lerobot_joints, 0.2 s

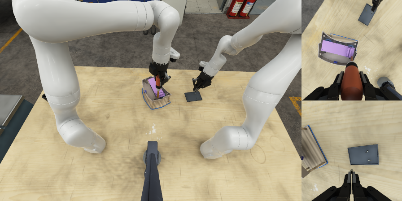R joints 0 27 3 112 -19 50 19, 420 -273 123, -12 24 -96, 2 -97 -24, 2. L joints 41 22 -13 84 5 74 -4, 351 -21 280, 0 0 -100, -77 -63 0, 36. Camera -93 3 810, 51 2 -86, 5 -100 0
{"right_j1.pos": -0.3, "right_j2.pos": 27.3, "right_j3.pos": 3.0, "right_j4.pos": 112.3, "right_j5.pos": -19.4, "right_j6.pos": 49.9, "right_j7.pos": 19.0, "right_grip.pos": 2, "left_j1.pos": 41.2, "left_j2.pos": 22.3, "left_j3.pos": -13.0, "left_j4.pos": 84.3, "left_j5.pos": 4.9, "left_j6.pos": 74.0, "left_j7.pos": -3.9, "left_grip.pos": 43}

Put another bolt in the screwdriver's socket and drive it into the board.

{"right_j1.pos": -4.4, "right_j2.pos": 25.1, "right_j3.pos": 0.2, "right_j4.pos": 111.5, "right_j5.pos": -19.5, "right_j6.pos": 52.7, "right_j7.pos": 28.5, "right_grip.pos": 0, "left_j1.pos": 41.3, "left_j2.pos": 21.8, "left_j3.pos": -13.1, "left_j4.pos": 83.2, "left_j5.pos": 4.8, "left_j6.pos": 75.6, "left_j7.pos": -3.9, "left_grip.pos": 24}
